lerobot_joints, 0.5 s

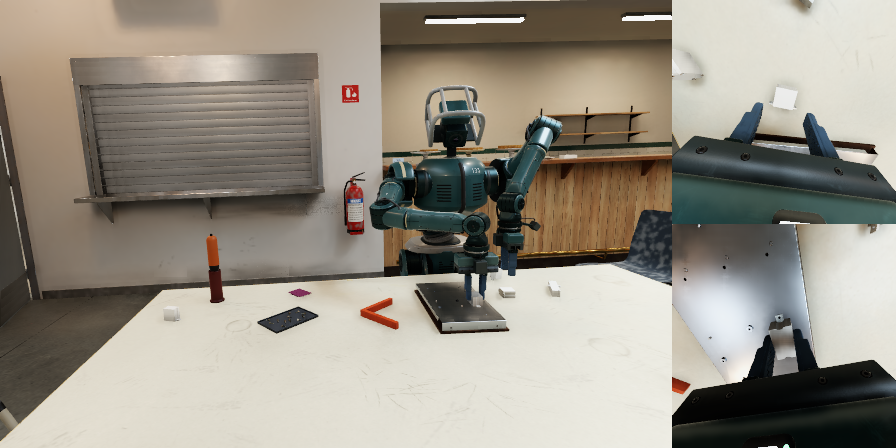R joints 75 23 -81 75 -103 90 -125, 535 -113 53, -1 1 -100, 7 100 1, 26. L joints 128 -1 -145 100 -42 41 139, 426 41 90, 0 0 -100, 99 -16 0, 57. Torso joints 322. Base. Camera 1568 -572 467, -98 6 -18, 7 100 -4
{"right_j1.pos": 75.4, "right_j2.pos": 23.5, "right_j3.pos": -80.6, "right_j4.pos": 75.2, "right_j5.pos": -102.8, "right_j6.pos": 90.0, "right_j7.pos": -125.3, "right_grip.pos": 24, "left_j1.pos": 128.0, "left_j2.pos": -1.3, "left_j3.pos": -145.3, "left_j4.pos": 100.5, "left_j5.pos": -42.1, "left_j6.pos": 40.7, "left_j7.pos": 138.8, "left_grip.pos": 52, "t1.pos": 321.8, "forward.pos": 0.0, "left.pos": 0.0, "turn_left.pos": 0.0}

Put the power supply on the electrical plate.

{"right_j1.pos": 75.2, "right_j2.pos": 23.4, "right_j3.pos": -80.6, "right_j4.pos": 74.2, "right_j5.pos": -103.0, "right_j6.pos": 89.5, "right_j7.pos": -126.0, "right_grip.pos": 15, "left_j1.pos": 127.9, "left_j2.pos": -1.3, "left_j3.pos": -145.3, "left_j4.pos": 100.2, "left_j5.pos": -42.1, "left_j6.pos": 40.8, "left_j7.pos": 138.7, "left_grip.pos": 52, "t1.pos": 321.8, "forward.pos": 0.0, "left.pos": 0.0, "turn_left.pos": 0.0}
